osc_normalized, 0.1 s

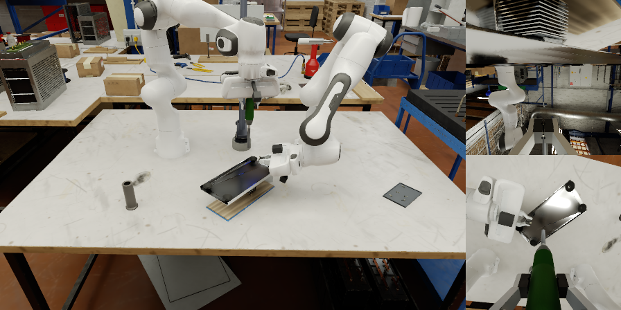R 410 21 395, 0 -1 -100, 19 -98 1, 30. L 419 78 175, -17 -96 -23, 98 -18 2, 2. Camera 1458 -22 805, -86 -1 -51, -2 100 0

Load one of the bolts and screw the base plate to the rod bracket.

[0.002, 0.003, -0.011, 0.000, 0.000, 0.000, 0.49, -0.011, -0.065, 0.003, -0.005, 0.005, 0.002, 1.00]
